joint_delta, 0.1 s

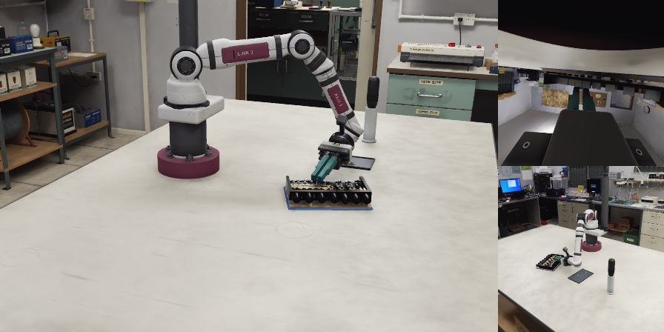R joints -26 75 78 -89 112 -59, 372 -35 41, -15 -96 -25, 99 -15 -1, 6. Camera 661 -1350 532, -32 89 -33, 94 34 1

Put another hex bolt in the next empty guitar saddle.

R500500500500500500515
